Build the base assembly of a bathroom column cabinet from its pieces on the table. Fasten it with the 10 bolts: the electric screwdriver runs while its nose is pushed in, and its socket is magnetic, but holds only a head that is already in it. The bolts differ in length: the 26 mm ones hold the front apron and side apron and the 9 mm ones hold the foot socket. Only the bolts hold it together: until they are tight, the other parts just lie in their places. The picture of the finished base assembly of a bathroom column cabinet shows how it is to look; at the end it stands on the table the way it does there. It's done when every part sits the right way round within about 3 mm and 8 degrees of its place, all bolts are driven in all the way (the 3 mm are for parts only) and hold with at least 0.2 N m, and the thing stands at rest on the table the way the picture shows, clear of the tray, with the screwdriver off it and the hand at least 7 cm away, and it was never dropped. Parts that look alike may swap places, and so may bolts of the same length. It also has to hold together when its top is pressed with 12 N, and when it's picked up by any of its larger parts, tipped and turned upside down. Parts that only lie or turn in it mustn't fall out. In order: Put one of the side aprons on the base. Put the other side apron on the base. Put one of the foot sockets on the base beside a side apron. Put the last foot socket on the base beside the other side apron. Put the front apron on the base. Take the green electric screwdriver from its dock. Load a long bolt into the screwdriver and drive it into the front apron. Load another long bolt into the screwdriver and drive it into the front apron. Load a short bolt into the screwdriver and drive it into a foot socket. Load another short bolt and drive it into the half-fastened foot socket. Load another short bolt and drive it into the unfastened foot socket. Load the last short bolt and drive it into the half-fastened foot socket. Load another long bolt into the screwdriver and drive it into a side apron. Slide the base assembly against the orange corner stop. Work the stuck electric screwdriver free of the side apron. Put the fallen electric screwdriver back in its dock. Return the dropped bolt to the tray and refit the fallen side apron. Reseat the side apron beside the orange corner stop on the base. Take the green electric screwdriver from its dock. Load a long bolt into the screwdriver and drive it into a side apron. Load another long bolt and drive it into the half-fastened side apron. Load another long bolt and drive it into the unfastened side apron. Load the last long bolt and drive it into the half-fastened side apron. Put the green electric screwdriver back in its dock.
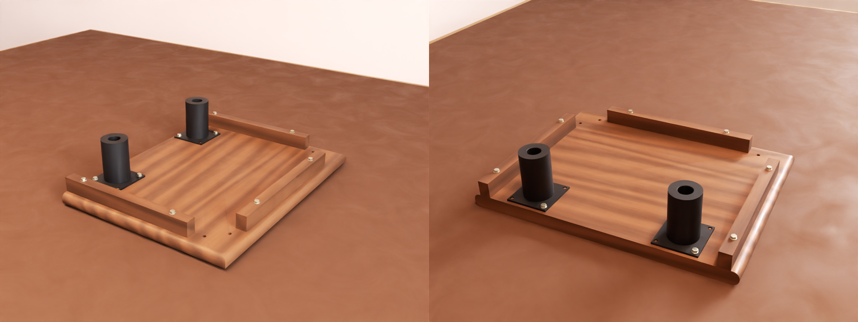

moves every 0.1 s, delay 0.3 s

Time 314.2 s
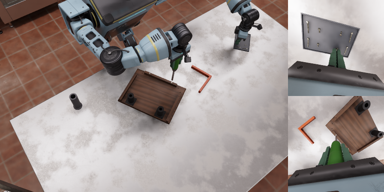C561 R542749431500600500419500442033e471709406 L650797510499600500473500404002e605722570

L454491472482521498500
L453493472480522498500
L453494472480522498500
L453493470480522497500
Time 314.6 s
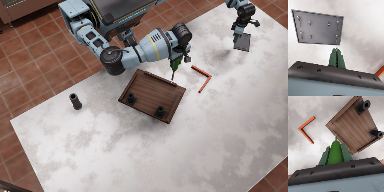C561 R542749431500600500419500442033e471709406 L638788502501598482453485413002e601722581

L452493470480522497500
L452493470480522498500
L452494472480522498500
L451495475480522497500
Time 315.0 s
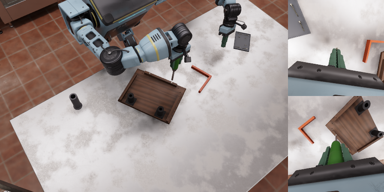C561 R542749431500600500419500442033e471709406 L617785489495589455427466441002e598723587

L450495475480522497500
L449494474480522497500
R499496502 L449493473480522498500
R498493504 L450493473480522498500e511505476
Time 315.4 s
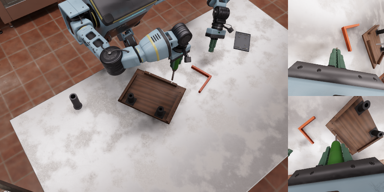C561 R542749431500600500419500442033e471709406 L596782477480573435411458480002e598724587

R496485509e499488502 L451494473480522497500
R494477515e498478504 L451494474480522496500
R492470521 L450493477480522497500
R491465523e498468509 L450491478480521497500
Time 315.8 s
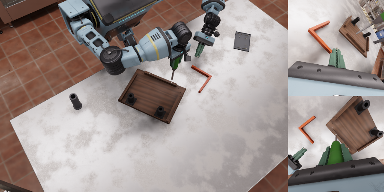C561 R542747432500600500419500442033e470706407 L573779465459553426410462523002e602727577

R491468521e496468510 L453492481481521497500
R492473517 L457492483483519497500
R494486512 L464494486485516498500e499522470
R496499508 L471495488488513498500
